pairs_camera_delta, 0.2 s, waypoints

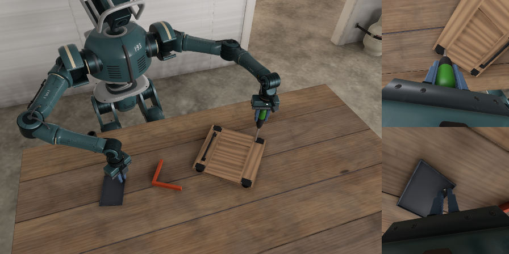R -302 223 1241, -1 68 73, 59 -59 55, 12. L 317 -40 1283, -1 69 72, -100 -2 1, 32. Base. Camera 1847, 0 -68 -73

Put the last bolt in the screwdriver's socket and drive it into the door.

R: position x=-1 y=+3 z=+4 rotation rx=-0.1 ry=+0.1 rz=+0.1 | L: position x=-1 y=+1 z=+1 grip=-32 | base forward=+0 left=+0 turn_left=+0.0
